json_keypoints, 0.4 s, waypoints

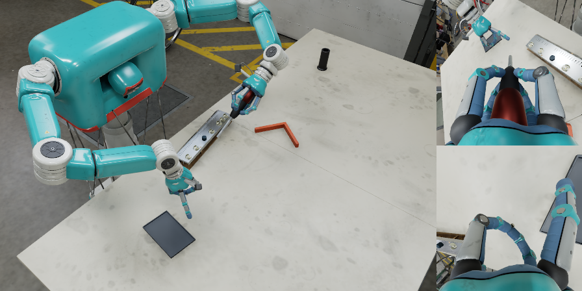R 505 -128 66, 11 26 -96, -67 -69 -27, 0, tips 0 -5 109, 87 0 115, 0 4 109, -88 0 115. L 489 158 224, -12 -78 -61, -99 6 13, 22, tips 0 19 121, 18 0 122, 0 -17 122, -18 0 121. Base. Camera 1098 -713 1091, -45 56 -70, 78 63 0
{"right": {"points": [492.0, -159.8, 181.5, 511.9, -121.5, 69.1, 498.4, -135.3, 63.8], "thumb": [0.0, -5.3, 109.3], "index": [87.4, 0.0, 115.2], "middle": [0.0, 3.9, 109.4], "ring": [-87.9, 0.0, 115.0]}, "left": {"points": [503.9, 252.3, 297.3, 468.1, 159.4, 227.1, 510.1, 156.9, 221.8], "thumb": [0.0, 18.9, 120.9], "index": [17.6, 0.0, 121.8], "middle": [0.0, -16.8, 121.5], "ring": [-18.2, 0.0, 121.3]}, "base": [0.0, 0.0, 0.000]}

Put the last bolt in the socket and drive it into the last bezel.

{"right": {"points": [468.7, -134.3, 186.6, 489.0, -81.8, 80.2, 486.8, -100.1, 72.6], "thumb": [0.0, -4.5, 108.4], "index": [86.4, 0.0, 115.6], "middle": [0.0, 0.9, 107.1], "ring": [-87.5, 0.0, 115.5]}, "left": {"points": [503.9, 252.0, 297.7, 475.0, 158.9, 226.3, 503.1, 157.3, 222.7], "thumb": [-1.0, -2.1, 108.8], "index": [-13.3, 2.0, 100.0], "middle": [-6.0, 13.2, 100.5], "ring": [14.8, 2.0, 97.4]}, "base": [-0.7, 0.0, -0.001]}
